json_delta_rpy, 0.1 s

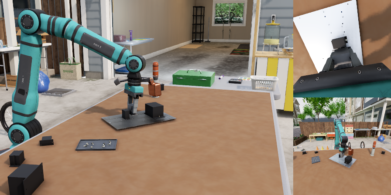R 672 8 46, -8 -7 -99, -70 72 1, 41. Camera 1116 -1373 475, -25 94 -25, 97 26 0

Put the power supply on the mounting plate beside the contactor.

{"arm": {"grip": 0.28}}
